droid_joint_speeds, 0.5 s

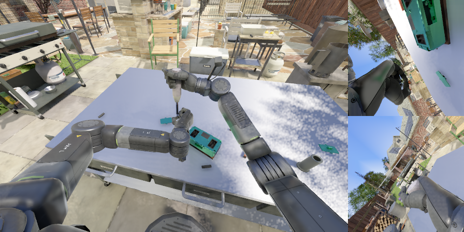R joints 60 0 -38 69 108 -48 30, 525 175 355, -53 84 9, 85 53 2, 0, tips 37 64 103, 20 35 72, 5 33 72, -9 28 69, -21 27 68. L joints 65 29 -88 114 -11 -90 9, 536 116 151, 68 67 -30, -69 72 6, 0, tips 17 -39 107, 19 -52 108, 7 -43 72, -10 -40 64, -21 -40 58. Torso joints 266. Base. Head 14 42. Camera 106 21 597, 68 17 -71, 23 -97 -1

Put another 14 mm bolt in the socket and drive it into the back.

[0.01, -0.03, 0.03, -0.07, 0.07, -0.10, -0.08, 1.00, 0.000, 0.000, 0.000, 0.000, 0.002, 0.002, 0.002, -0.002, -0.002, 0.000, 0.000, 0.000, 0.000, 0.000, 0.000, 0.00, 0.05, 0.00, 0.03, 0.00, 0.09, 0.00, 1.00, 0.000, 0.000, 0.000, 0.000, 0.000, 0.000, 0.000, 0.000, 0.000, 0.000, 0.000, 0.000, 0.000, 0.000, 0.000, 0.000, 0.000, 0.000, 0.000, 0.00, 0.00]
